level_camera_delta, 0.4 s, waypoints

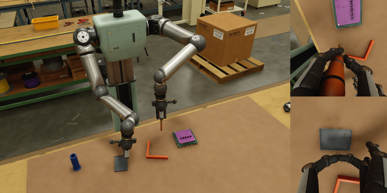R -175 1122 956, -16 99 3, -22 -6 97, 0, tips 0 -9 128, 23 77 145, 0 5 130, -23 78 145. L 52 1000 1144, 2 100 8, 0 8 -100, 22, tips 0 18 145, 23 4 145, 0 -22 148, -23 7 141. Base. Camera 1190, -3 59 81, 100 5 0

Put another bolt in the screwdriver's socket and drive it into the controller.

R514478516501423500500t500507495i500500500m500489494r500500500 L499497500500500500485t500481492i500500499m500529487r500500500 B500500500
